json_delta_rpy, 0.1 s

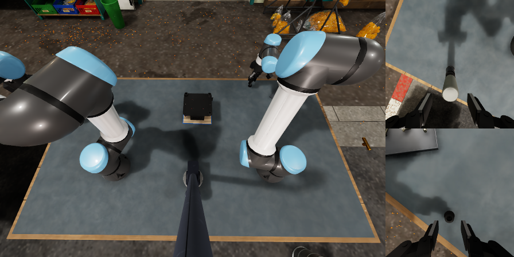R 635 -399 60, -1 0 -100, -67 74 1, 41. L 335 713 254, 1 0 -100, -88 -47 -1, 63. Camera -99 1 842, 43 0 -90, 1 -100 0

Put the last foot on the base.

{"right": {"position": {"x": 0.0, "y": 0.1, "z": 0.0}}}
